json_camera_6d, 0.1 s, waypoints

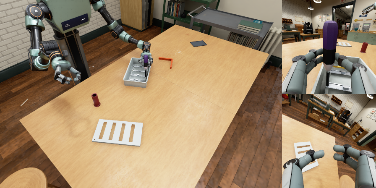R -320 -57 767, 61 76 -23, -53 17 -83, 20, tips 0 -19 129, 12 18 131, -12 18 131. L 37 -232 1255, -5 75 -66, -100 -2 4, 24, tips 0 21 146, 12 -20 147, -12 -20 146. Base. Camera 877, -1 -69 -72
{"right": {"position": [-0.320, -0.057, 0.767], "rotation": [0.588, -0.632, -0.504, -0.529, 0.170, -0.831], "gripper": 0.020, "thumb": [0.000, -0.019, 0.129], "index": [0.012, 0.018, 0.131], "middle": [-0.012, 0.018, 0.131]}, "left": {"position": [0.037, -0.232, 1.255], "rotation": [-0.019, -0.662, -0.749, -0.999, -0.022, 0.045], "gripper": 0.024, "thumb": [0.000, 0.021, 0.146], "index": [0.012, -0.020, 0.147], "middle": [-0.012, -0.020, 0.146]}, "base": [0.000, 0.000, 0.000]}

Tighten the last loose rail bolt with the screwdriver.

{"right": {"position": [-0.321, -0.056, 0.767], "rotation": [0.589, -0.632, -0.503, -0.529, 0.169, -0.832], "gripper": 0.019, "thumb": [0.000, -0.018, 0.129], "index": [0.012, 0.017, 0.131], "middle": [-0.012, 0.017, 0.131]}, "left": {"position": [0.037, -0.230, 1.258], "rotation": [-0.019, -0.665, -0.746, -0.999, -0.014, 0.038], "gripper": 0.010, "thumb": [0.000, -0.001, 0.136], "index": [0.012, -0.001, 0.140], "middle": [-0.012, -0.004, 0.140]}, "base": [0.001, 0.000, 0.000]}
